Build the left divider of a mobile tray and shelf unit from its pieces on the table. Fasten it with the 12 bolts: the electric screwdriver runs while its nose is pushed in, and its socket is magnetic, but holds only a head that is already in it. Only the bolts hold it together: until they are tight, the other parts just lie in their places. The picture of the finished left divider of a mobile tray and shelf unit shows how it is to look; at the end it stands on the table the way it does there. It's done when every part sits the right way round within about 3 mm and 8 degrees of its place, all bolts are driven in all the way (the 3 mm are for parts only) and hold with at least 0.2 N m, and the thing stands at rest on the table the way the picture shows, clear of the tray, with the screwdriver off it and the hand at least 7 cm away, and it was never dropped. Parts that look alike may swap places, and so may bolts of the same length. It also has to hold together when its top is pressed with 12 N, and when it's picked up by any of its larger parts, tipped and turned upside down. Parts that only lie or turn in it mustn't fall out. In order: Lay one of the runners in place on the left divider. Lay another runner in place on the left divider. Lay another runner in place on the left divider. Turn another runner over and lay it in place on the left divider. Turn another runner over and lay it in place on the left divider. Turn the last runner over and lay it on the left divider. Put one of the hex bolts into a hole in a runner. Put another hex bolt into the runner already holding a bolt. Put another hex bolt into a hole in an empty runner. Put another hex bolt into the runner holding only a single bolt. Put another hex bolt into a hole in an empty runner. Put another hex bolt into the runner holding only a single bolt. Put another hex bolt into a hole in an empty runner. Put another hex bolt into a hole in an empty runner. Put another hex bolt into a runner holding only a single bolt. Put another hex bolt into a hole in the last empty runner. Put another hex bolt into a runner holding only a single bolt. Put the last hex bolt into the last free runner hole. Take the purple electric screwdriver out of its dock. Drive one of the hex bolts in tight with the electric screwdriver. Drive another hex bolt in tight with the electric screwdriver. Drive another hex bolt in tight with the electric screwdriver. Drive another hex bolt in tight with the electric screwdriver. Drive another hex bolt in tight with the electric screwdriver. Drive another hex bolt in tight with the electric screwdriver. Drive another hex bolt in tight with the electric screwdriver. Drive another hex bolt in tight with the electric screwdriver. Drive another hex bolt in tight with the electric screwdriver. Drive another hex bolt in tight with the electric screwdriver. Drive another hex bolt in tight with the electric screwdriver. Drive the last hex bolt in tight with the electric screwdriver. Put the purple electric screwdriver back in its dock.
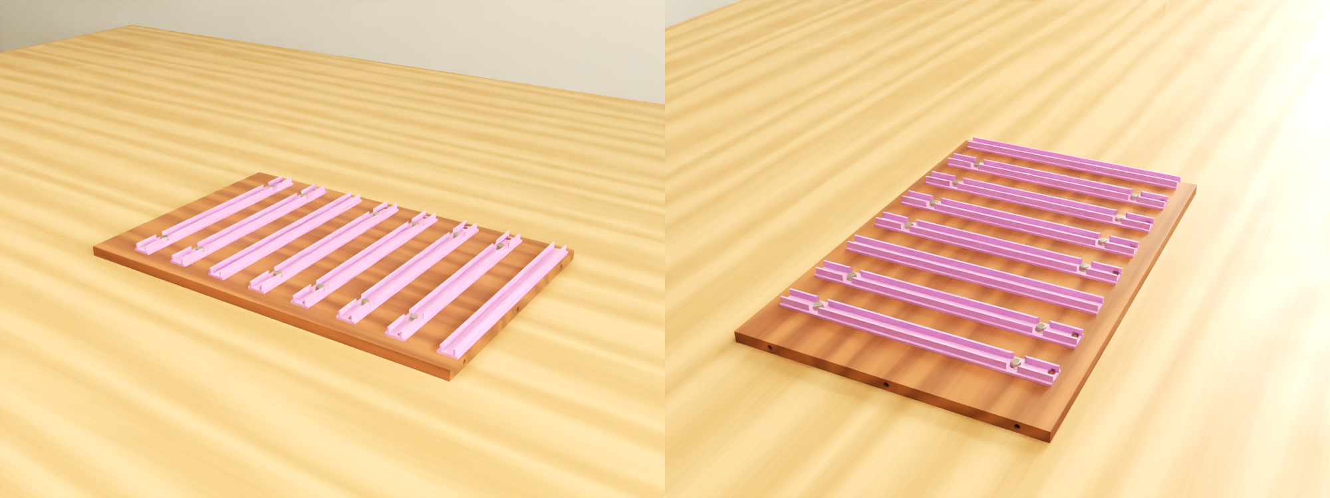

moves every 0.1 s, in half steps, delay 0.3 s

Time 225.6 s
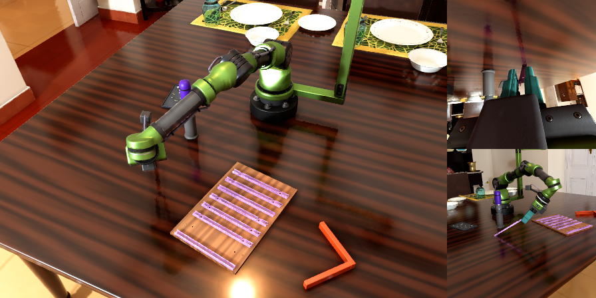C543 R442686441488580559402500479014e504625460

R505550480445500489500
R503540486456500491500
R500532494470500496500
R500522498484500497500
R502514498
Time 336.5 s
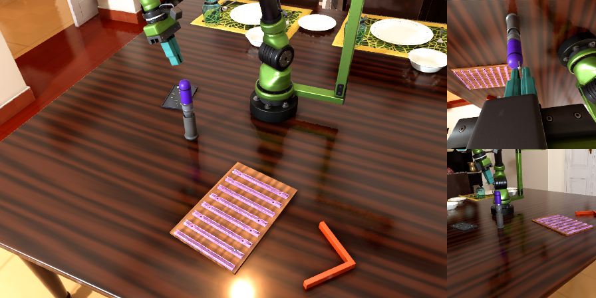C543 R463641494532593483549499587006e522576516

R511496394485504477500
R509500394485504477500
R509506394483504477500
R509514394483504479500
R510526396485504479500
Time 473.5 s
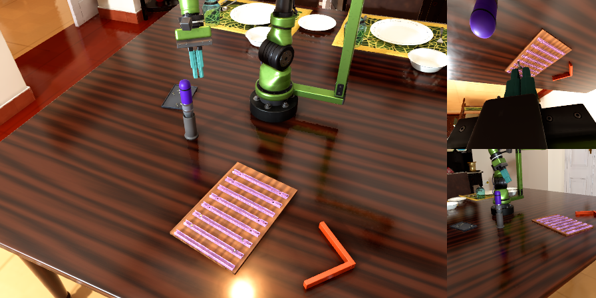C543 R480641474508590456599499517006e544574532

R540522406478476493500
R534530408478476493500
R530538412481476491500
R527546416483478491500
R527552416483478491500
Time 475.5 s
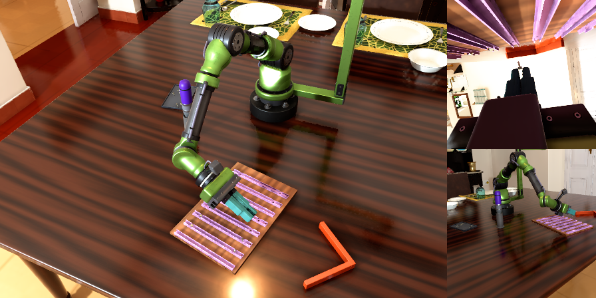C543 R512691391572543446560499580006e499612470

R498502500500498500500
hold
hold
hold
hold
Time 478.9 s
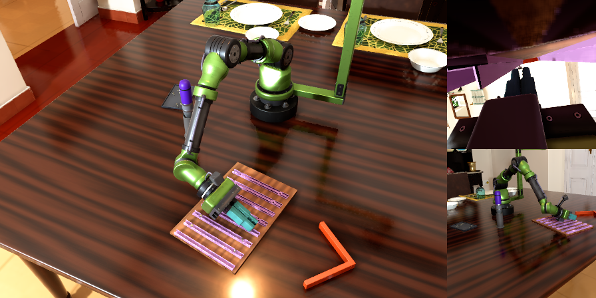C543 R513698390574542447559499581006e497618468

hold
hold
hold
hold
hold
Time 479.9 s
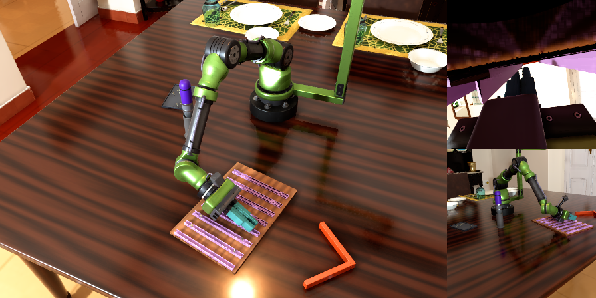C543 R513698390574542447559499581006e497618468

R500504498
R500506498
R500506498
R500508500
hold
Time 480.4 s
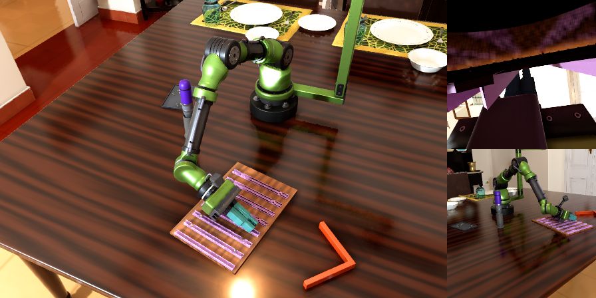C543 R513699390574542447559499581006e497618468

hold
hold
hold
hold
hold
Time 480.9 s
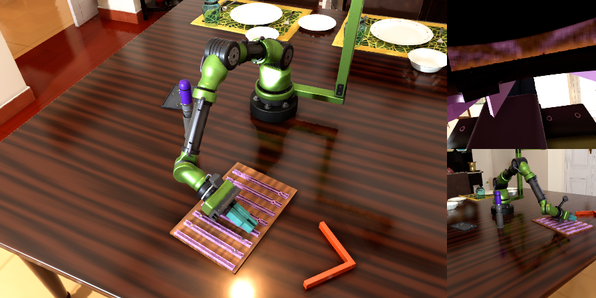C543 R512699390574542447559499581006e496619468

hold
hold
hold
hold
hold
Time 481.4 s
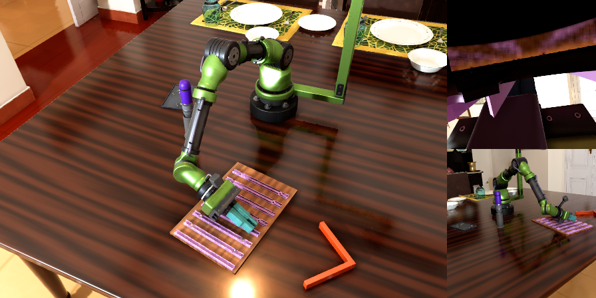C543 R512699390574542447559499581006e496619468

hold
R504504498
hold
hold
R502506500
R502508500
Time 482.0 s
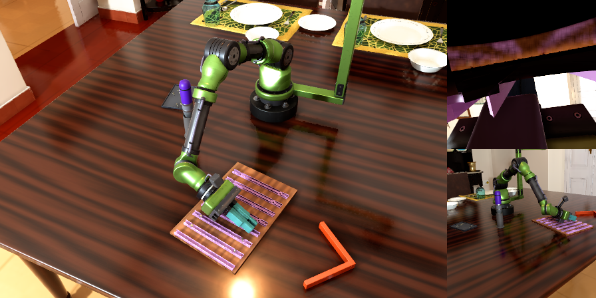C543 R512699390574542447559499581006e496619468

hold
hold
hold
hold
hold
hold
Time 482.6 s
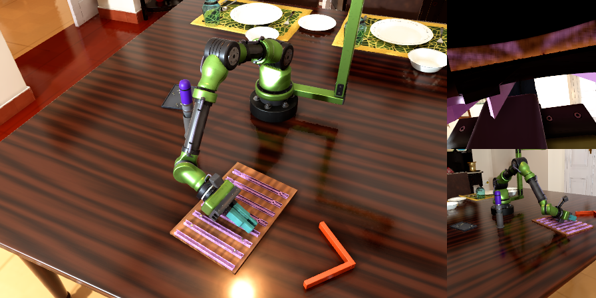C543 R512699390574542447559499581006e496619468

hold
hold
hold
hold
hold
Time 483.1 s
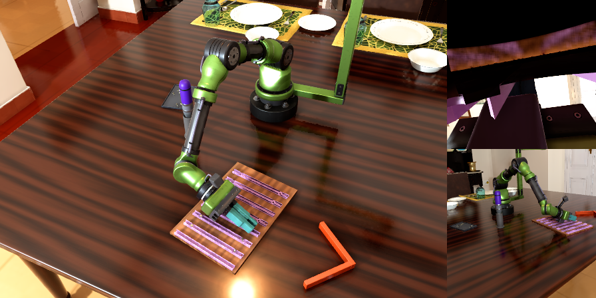C543 R512699390574542447559499581006e496619468

hold
R502506500
hold
hold
hold
hold
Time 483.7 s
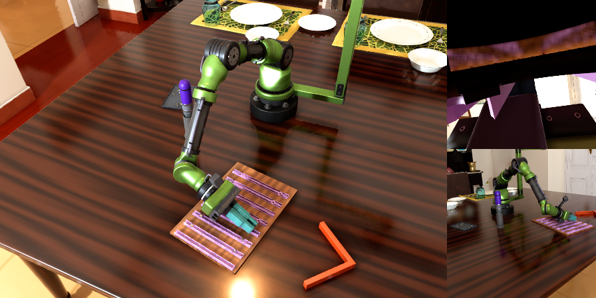C543 R512699390574542447559499581006e496619468

hold
hold
R502504500500500502514
R502504500500500502509
hold
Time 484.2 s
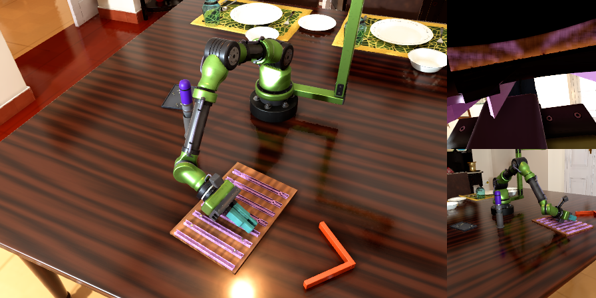C543 R512699390574542447559499581006e496619468

hold
hold
hold
R500500500500500500504
R500496500
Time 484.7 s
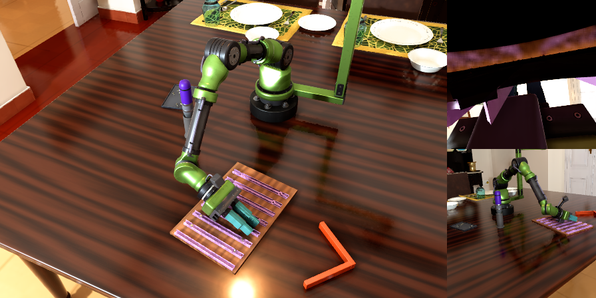C543 R513699390574542447559500581014e497619468

R500490500500500500514
R498486500
R498486500
hold
hold
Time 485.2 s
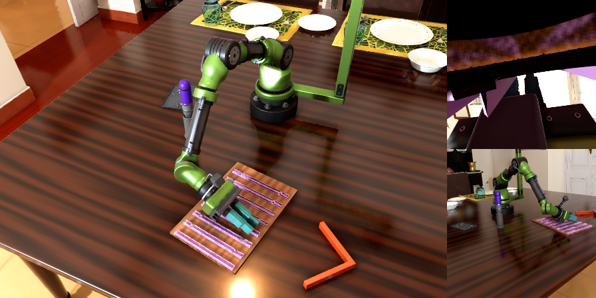C543 R513699390574542447559500581015e497618468

hold
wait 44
R500498502500502500503
R497490510502506502500
R493480520504514504500
R484464535507522508495
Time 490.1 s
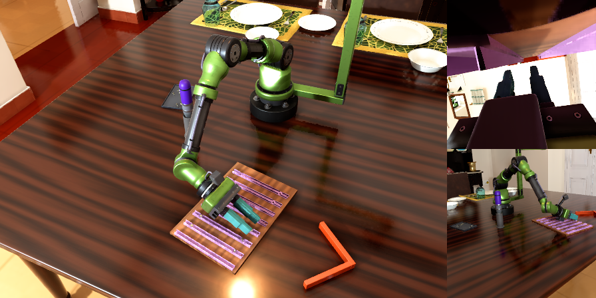C543 R513697390573542447559500581029e497617468

R479450553511530511500
R474440566513538513500
R473436574517544513505
R473434578519546511500
R473436578519546509500
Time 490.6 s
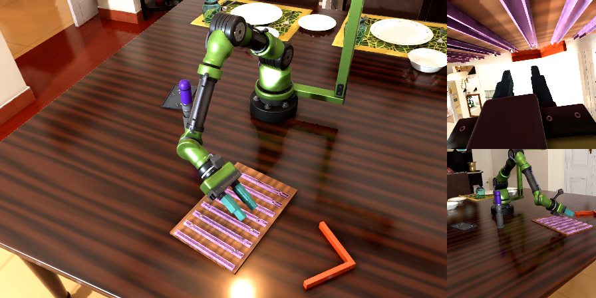C543 R510690398562549439571500571032e502603476

R471438580521548509500
R471440580524548507500
R471442580524548505500
R469444578524548503500
R469444574524546501500
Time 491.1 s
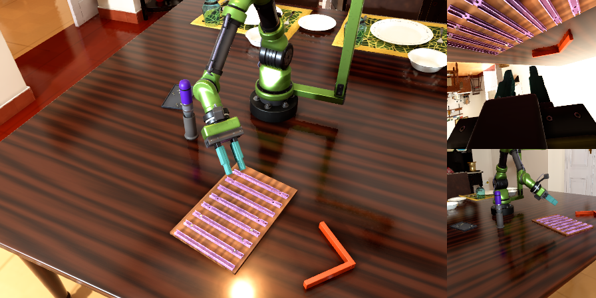C543 R502673418527565429594499535027e522580501

R469446572524544499500
R469450576524548498500e556502562
R467456584526554496500
R464462592529558492500
R464466594529560490500
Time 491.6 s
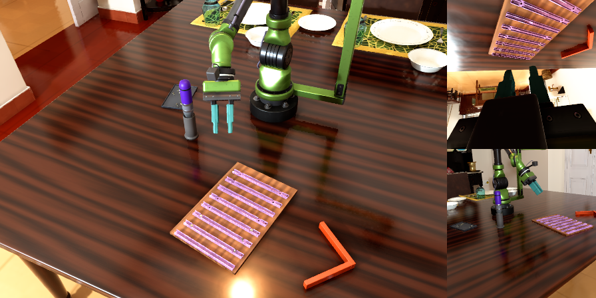C543 R494658439497580440600499493027e538574527

R462472594527562486500
R464476592525562484500
R464484592525562480500
R462488594523562477500
R460492596520562475500
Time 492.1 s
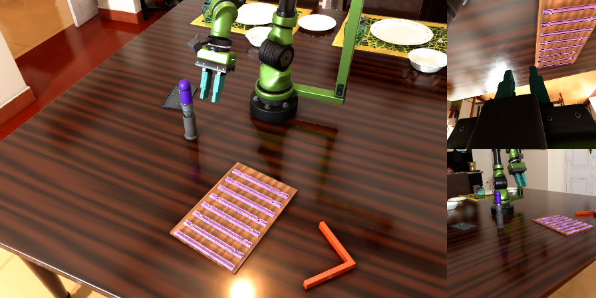C543 R485648463479592467583499444027e551576534

R460492598516562473500
R460494596512562471500
R462496590510562471500
R460500590506562470500
R456504591504562470500
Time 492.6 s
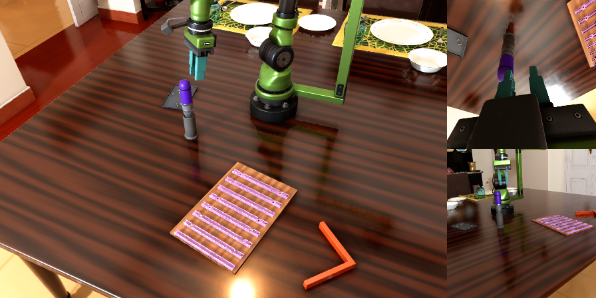C543 R476645488489599494539499408027e548575529

R458510590500560472500
R461516586496558472500
R463530582494554476500
R463548576491550477500e413518489
R468566568491544481500
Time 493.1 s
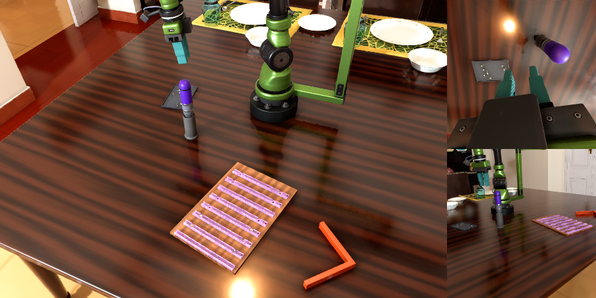C543 R465646512515599497483499401027e532574524

R472576558491538483500e409532482
R474584557491536487500e405542478
R473588550491532489500e399554476
R475592549493528492500e399564482
R479594545493526492500e403574486
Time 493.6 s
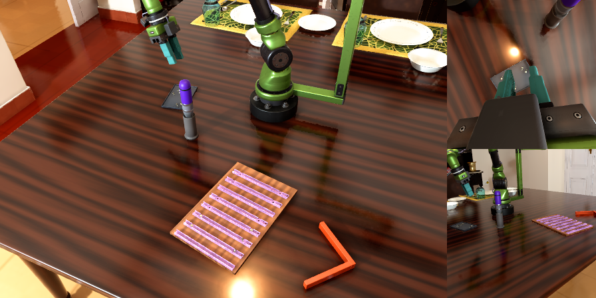C543 R456659531530593479442500418027e509580521

R483594543490526493500e408584492
R484594539490524495500e414594497
R486584533492520496500e428592500
R488570527494516496500e444582502
R491548517496512498500
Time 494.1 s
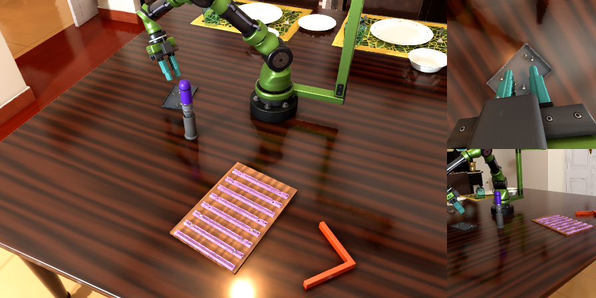C543 R450684543531588463423500437027e482598517

R496530508
R500514502
hold
hold
hold
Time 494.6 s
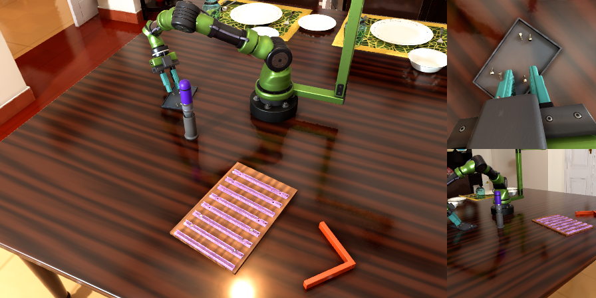C543 R447700550528584454415500447027e469616518

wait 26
R498502500500502500486
R498502498
R496504496500506500500
R498504496
R498504498
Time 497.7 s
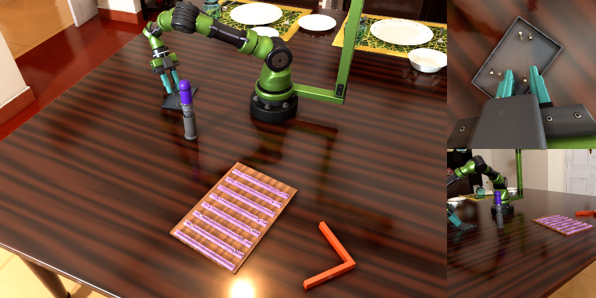C543 R447700550528585455415500447027e469616518

R498504498
R500504498
R500506500
R500508500
R500508500
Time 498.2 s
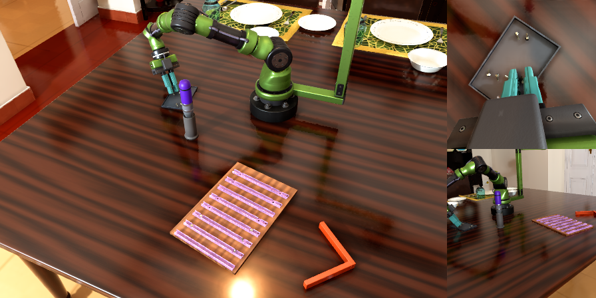C543 R446701549527585454413500450013e469617518

R500506500
R500504500
hold
hold
hold
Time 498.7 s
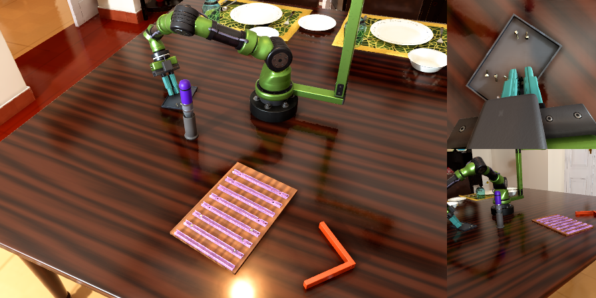C543 R447703549527585454413500450013e468618518

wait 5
R500504500500500500497
hold
hold
hold
R500504500502500500497
hold
hold
hold
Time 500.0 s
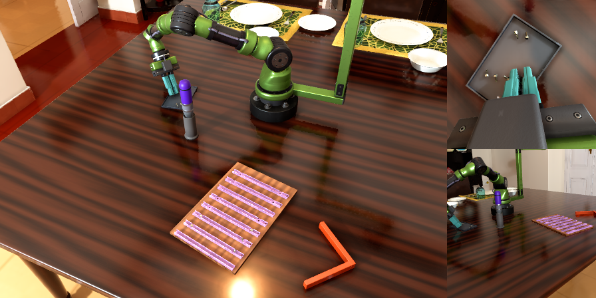C543 R446703549527584454413500450009e468618518

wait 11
R502502496
R505498490
R509496477
R512496467
R514498463
R514498465
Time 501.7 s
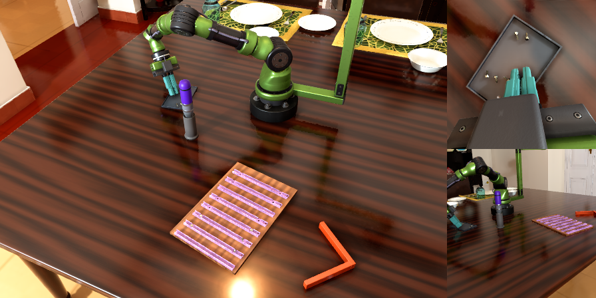C543 R447703548527585454413500450007e469617517

R510502475
R505504486
R502504496498500500500
R500502500498500500505
hold
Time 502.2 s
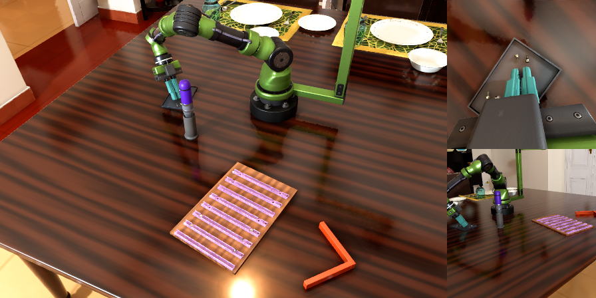C543 R450703539527585454413500450007e471615509

hold
hold
R500500500502500502500
R498500504508500504500
R494502508517500509500
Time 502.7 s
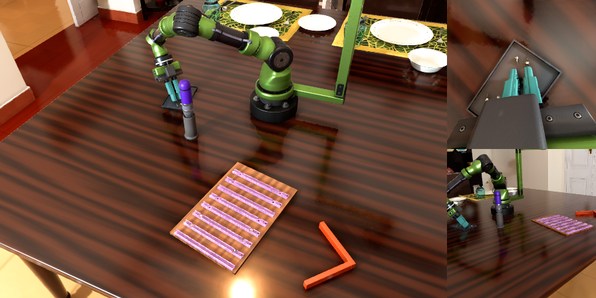C543 R450703539527584454413500450012e471615509

R491502511527500516500
R489504513535500520500
R489504517539500522500
R491504517539500522511
R493502516531500518500
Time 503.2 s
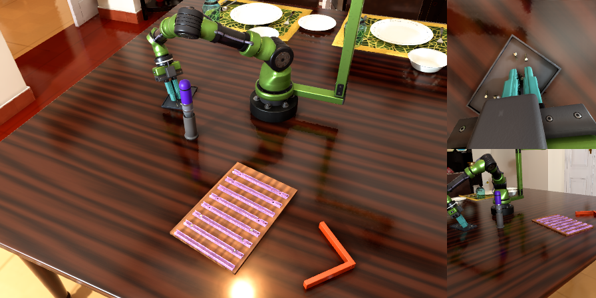C543 R449703540521591464413500450012e473614503

R495502510523500511500
R498500506514500507500
hold
R500500500
hold
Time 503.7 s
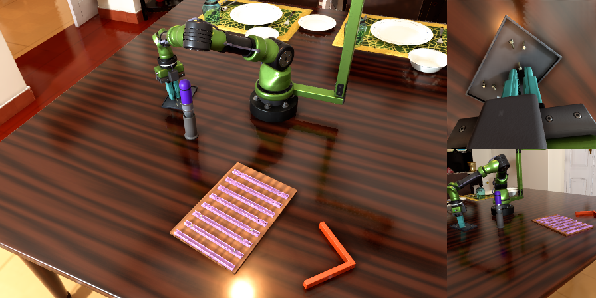C543 R447704544504600493413500450017e480616487

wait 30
R500500500500500500494
R500500500500498500500
R500502500500494500500
R500504500500494500504
R500506500
